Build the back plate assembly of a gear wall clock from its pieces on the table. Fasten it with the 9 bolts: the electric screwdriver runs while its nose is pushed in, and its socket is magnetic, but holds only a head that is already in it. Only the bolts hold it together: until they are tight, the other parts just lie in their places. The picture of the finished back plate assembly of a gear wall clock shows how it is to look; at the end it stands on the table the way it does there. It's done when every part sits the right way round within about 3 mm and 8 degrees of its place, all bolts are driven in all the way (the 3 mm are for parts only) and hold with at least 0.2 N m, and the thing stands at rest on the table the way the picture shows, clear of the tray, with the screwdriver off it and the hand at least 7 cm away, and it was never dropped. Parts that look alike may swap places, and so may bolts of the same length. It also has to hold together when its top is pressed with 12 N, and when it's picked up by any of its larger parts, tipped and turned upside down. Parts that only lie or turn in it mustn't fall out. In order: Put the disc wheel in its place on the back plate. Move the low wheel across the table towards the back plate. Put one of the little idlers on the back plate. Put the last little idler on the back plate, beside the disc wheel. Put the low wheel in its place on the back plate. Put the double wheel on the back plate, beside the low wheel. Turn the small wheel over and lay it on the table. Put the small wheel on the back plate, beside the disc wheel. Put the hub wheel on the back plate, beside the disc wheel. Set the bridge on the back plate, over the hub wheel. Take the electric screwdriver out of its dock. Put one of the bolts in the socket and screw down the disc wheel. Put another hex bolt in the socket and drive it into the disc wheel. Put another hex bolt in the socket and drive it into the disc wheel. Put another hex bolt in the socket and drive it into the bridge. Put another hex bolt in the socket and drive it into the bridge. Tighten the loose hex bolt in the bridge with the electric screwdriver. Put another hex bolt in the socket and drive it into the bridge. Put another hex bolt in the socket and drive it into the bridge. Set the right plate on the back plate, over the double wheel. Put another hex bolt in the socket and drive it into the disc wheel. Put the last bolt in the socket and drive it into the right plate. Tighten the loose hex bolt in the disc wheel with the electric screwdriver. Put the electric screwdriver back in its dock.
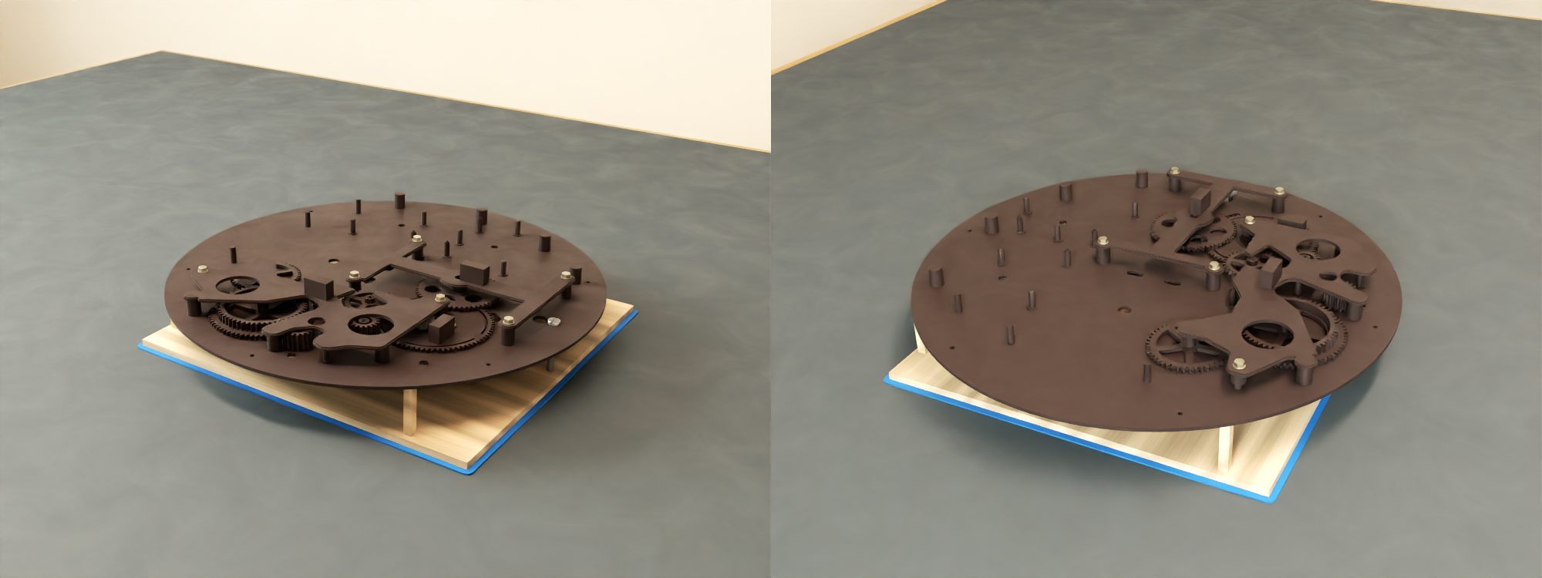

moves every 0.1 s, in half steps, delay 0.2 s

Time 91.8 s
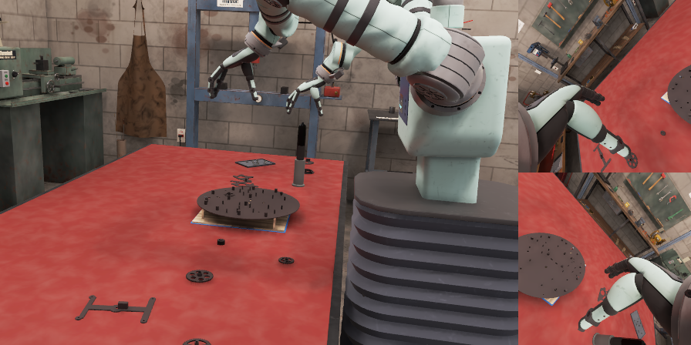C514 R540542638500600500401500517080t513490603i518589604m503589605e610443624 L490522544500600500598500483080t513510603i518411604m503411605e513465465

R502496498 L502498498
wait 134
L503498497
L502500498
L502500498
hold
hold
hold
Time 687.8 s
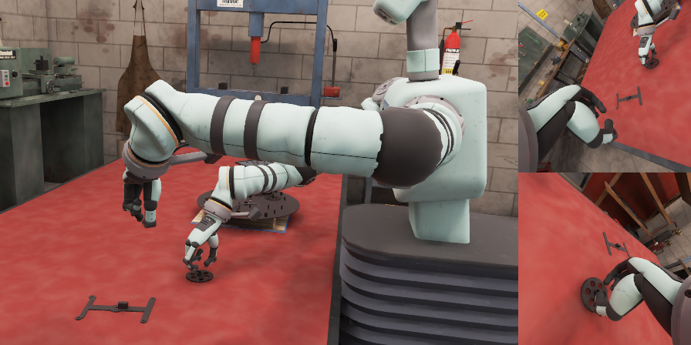C514 R478613501500600501430500429008t515525591i515554592m505537562e536572578 L464560425500600499558500418007t514475590i515447591m505463562e546518389

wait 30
R500506502500502500500
R499516504500504500500
R499518504
R500514502
R502506502
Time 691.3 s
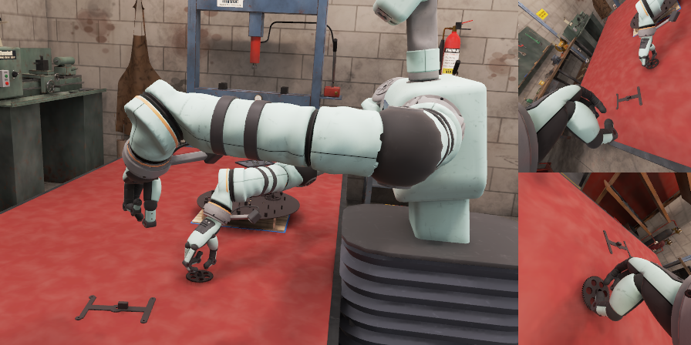C514 R477615501500600501429500430008t515525591i515554592m505537562e537573578 L464560425500600499558500418007t514475590i515447591m505463562e546518389

R502500502
hold
hold
hold
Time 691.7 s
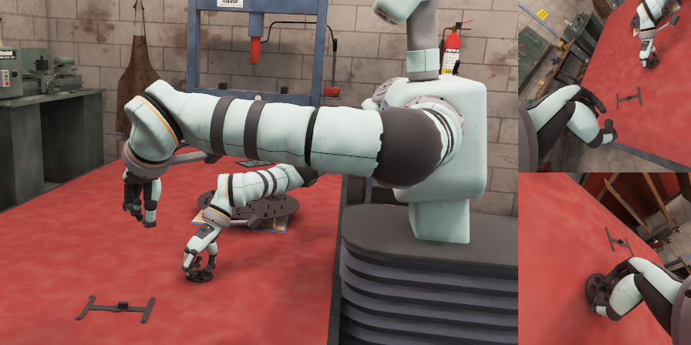C514 R477617501500600501429500430008t515525591i515554592m505537562e537573577 L464560425500600499558500418007t514475590i515447591m505463562e546518389

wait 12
R502498502t500501499i500499499
R502500502t500504499i501497499m500500499
R502500502t500506498i501494498m500500497
hold
R502498502i500497499m500500497
Rt500503499i500498499m500500497
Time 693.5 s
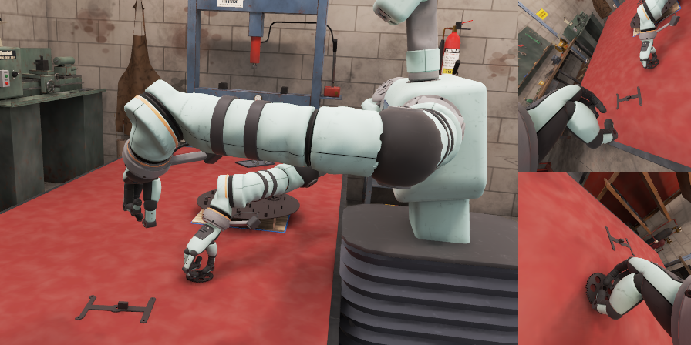C514 R477618501500600501429500430001t515529589i515550590m505537560e537573577 L464560425500600499558500418007t514475590i515447591m505463562e546518389

R502500502i500497499
Rt500504499m500500497
Ri501496499
Rm500500498
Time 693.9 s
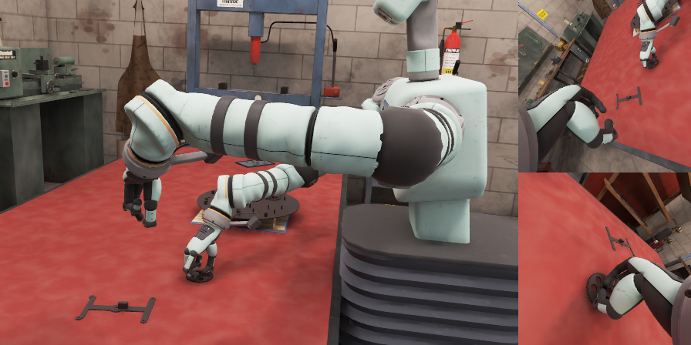C514 R477618501500600501429500430001t515530589i515550590m505537556e537573577 L464560425500600499558500418007t514475590i515447591m505463562e546518389

Rm500500498
hold
Rm500501498
hold
hold
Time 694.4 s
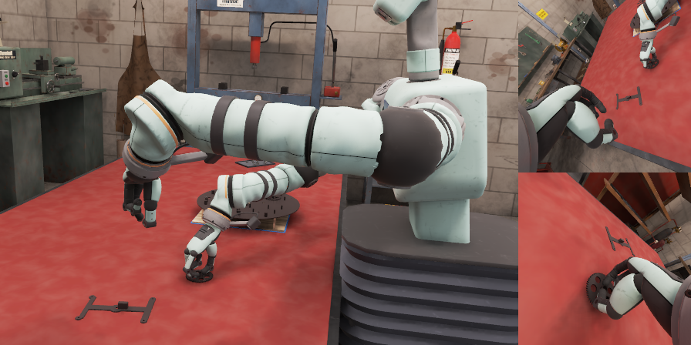C514 R477618501500600500429500430001t515530589i516550590m505538553e537573577 L464560425500600499558500418007t514475590i515447591m505463562e546518389

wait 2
R502498502
R502494502
R502488502t501505499
R502480502t501505498i500495498
R502476500
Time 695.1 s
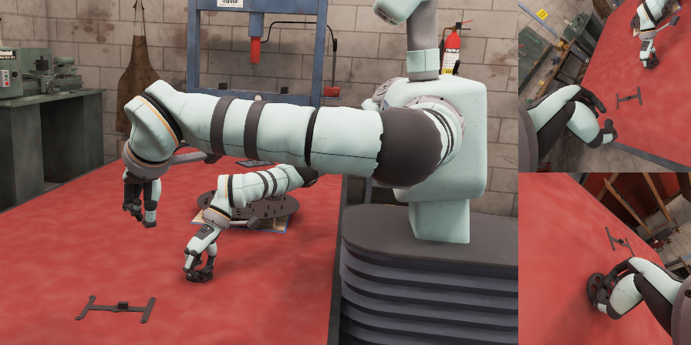C514 R477617501500600501429500430001t515530590i516550591m505538553e537573577 L464560425500600499558500418007t514475590i515447591m505463562e546518389

R502480500
R502484500
hold
hold
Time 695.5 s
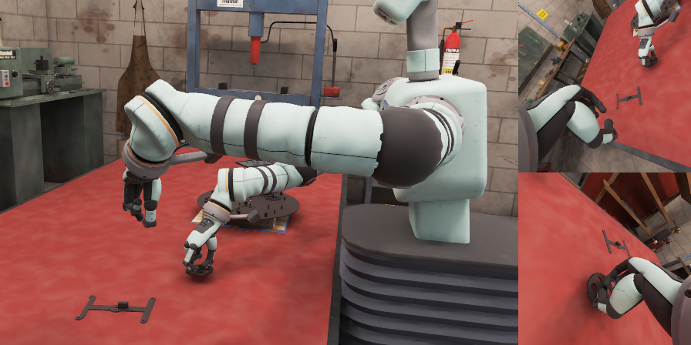C514 R477613501500600501429500430001t515530590i515550591m505538553e536572578 L464560425500600499558500418007t514475590i515447591m505463562e546518389

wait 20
R502490502
R502478502
R502464500
R502452500
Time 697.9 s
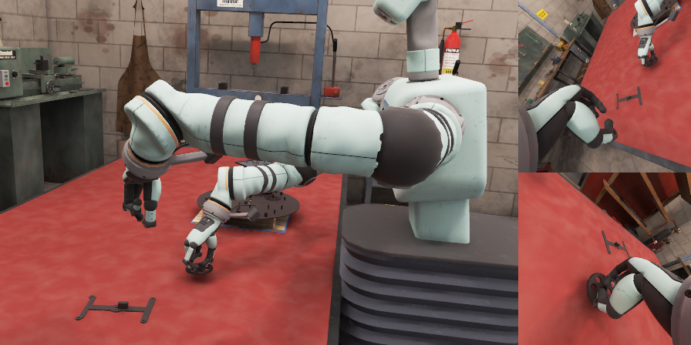C514 R477612501500600501429500430001t515530590i515550591m505538553e535571578 L464560425500600499558500418007t514475590i515447591m505463562e546518389

R501446504
R502444510500498502500
R501448520e485476521
R503458530500498500500
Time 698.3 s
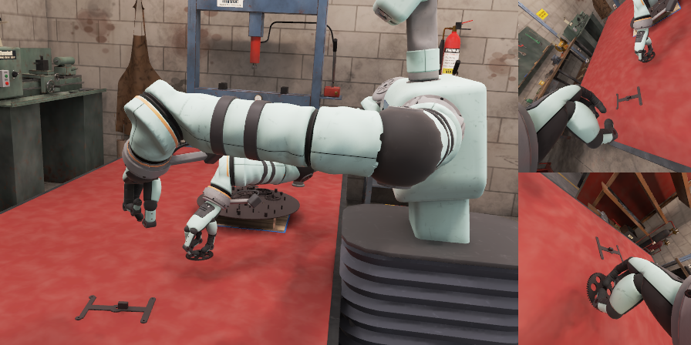C514 R477602501499600501429500430001t515530590i515550591m505538553e533568580 L464560425500600499558500418007t514475590i515447591m505463562e546518389

R507470541
R508484549500498500500
R509494553
R507498556
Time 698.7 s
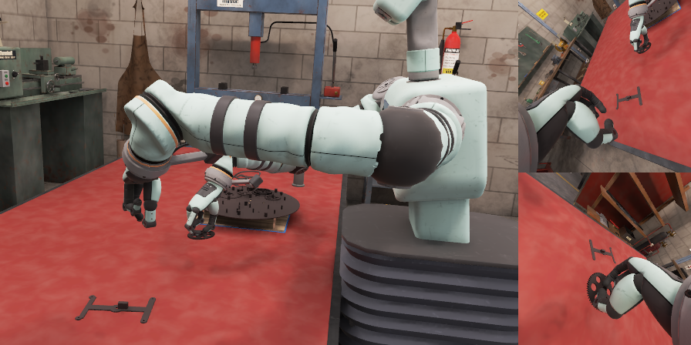C514 R477594509499600501430499429001t515530590i515550591m505538553e533566588 L464560425500600499558500418007t514475590i515447591m505463562e546518389

R507500556500498500500
R507498554
R505498554500498500500
R503498556
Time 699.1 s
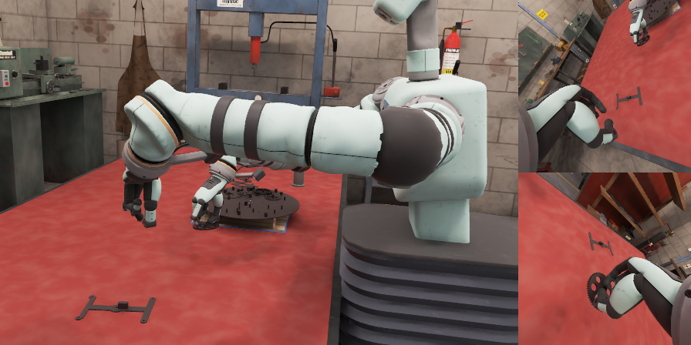C514 R478595521498600501431499428001t515530590i515550591m505538553e536567598 L464560425500600499558500418007t514475590i515447591m505463562e546518389

R505500556500498500500
R507498554
R507496552
R507498554500498502500
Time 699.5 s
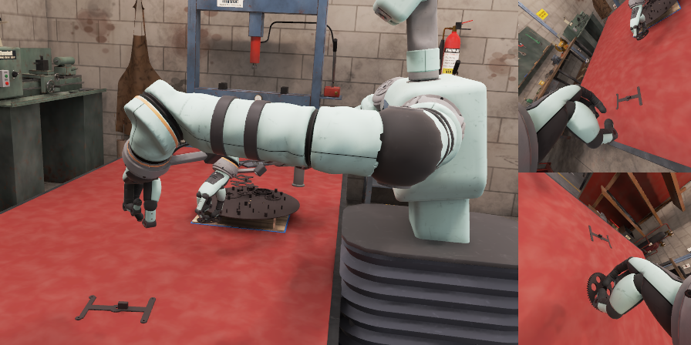C514 R479595533498600500432499427001t515530590i515550591m505538553e541567607 L464560425500600499558500418007t514475590i515447591m505463562e546518389

R509496553
R509496553
R507496552500498500500
R505496554
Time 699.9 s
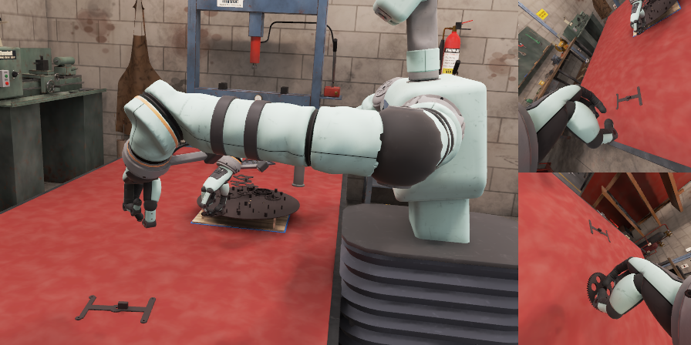C514 R480594544496600500433498426001t515530590i515550591m505538553e546566616 L464560425500600499558500418007t514475590i515447591m505463562e546518389

R505496554
R507498556500498500500
R505496556
R505498556502498502500
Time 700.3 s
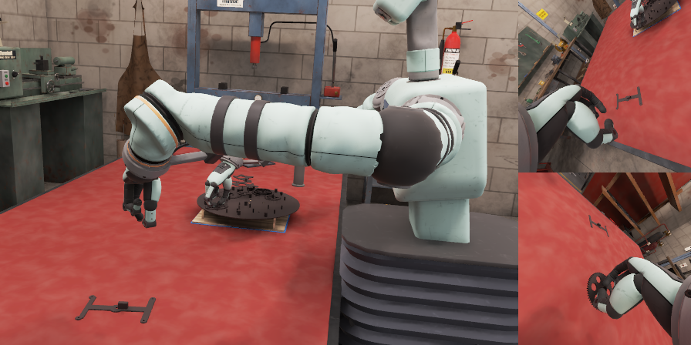C514 R481594556496600500433498426001t515530590i515550591m505538553e551564624 L464560425500600499558500418007t514475590i515447591m505463562e546518389

R505498556t500505498
R507496554500498500500
R507496554
R505498552
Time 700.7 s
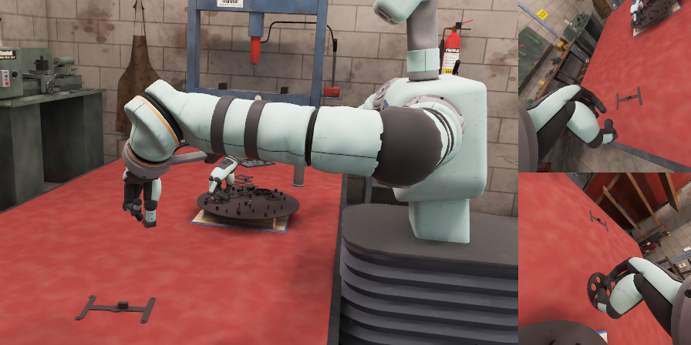C514 R482594568496600501434498425001t515530590i515550591m505538553e557561630 L464560425500600499558500418007t514475590i515447591m505463562e546518389

R505498554500498502500
R505498554
R505496554
R505496554
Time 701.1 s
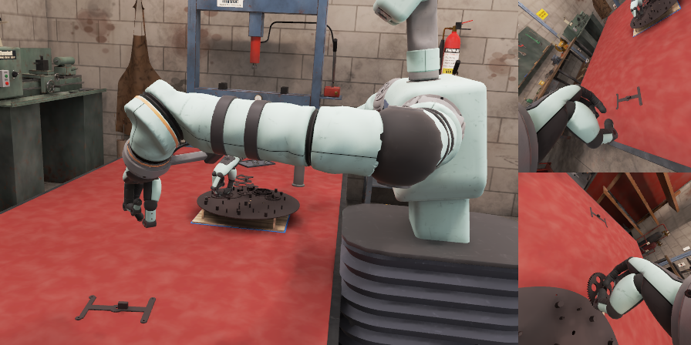C514 R483594580495600501436497424001t515530590i515550591m505538553e562559635 L464560426500600499558500418007t514475590i515447591m505463562e546518389

R505496554500498500500i501494497
R507498554
R507498556
R505496554500498502500
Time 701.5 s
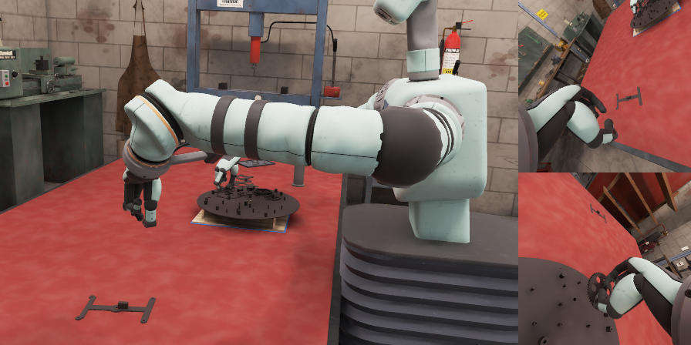C514 R484594592495600500436497423001t515530590i515549591m505538553e567557639 L464560426500600499558500418007t514475590i515447591m505463562e546518389

R505498554
R505500552
R504506550502498500500
R506516546
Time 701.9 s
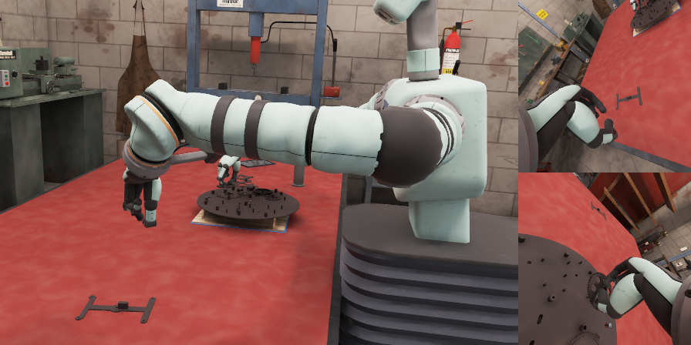C514 R484594604494600500437496422001t515530590i515549591m505538553e570555641 L464560426500600499558500418007t514475590i515447591m505463562e546518389

R504524534
R503528518500500502500
R505528507
R505520503
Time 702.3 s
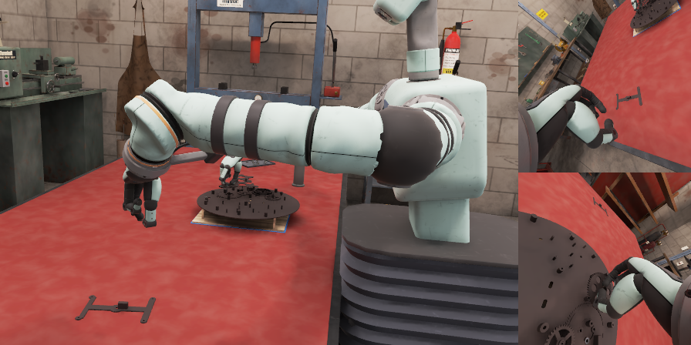C514 R485599612494600501438497422001t515530590i515549591m505538553e572556641 L464560426500600499558500418007t514475590i515447591m505463562e546518389

R502508500
R502502500
Ri501495498
hold
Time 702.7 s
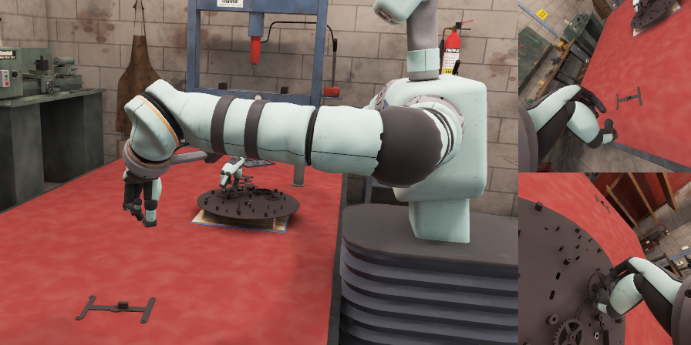C514 R485603613494600501438497422001t515530590i515549591m505538553e573558640 L464560426500600499558500418007t514475590i515447591m505463562e546518389

hold
hold
hold
hold
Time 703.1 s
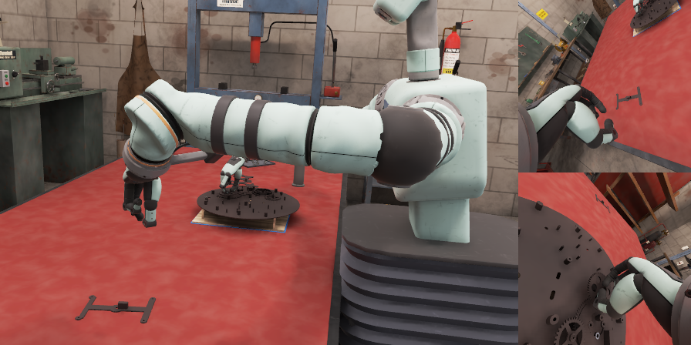C514 R485603613494600501438497422001t515530590i515549591m505538553e573558640 L464560426500600499558500418007t514475590i515447591m505463562e546518389

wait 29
Rt501505498
hold
hold
hold
hold
R502498498504498501500
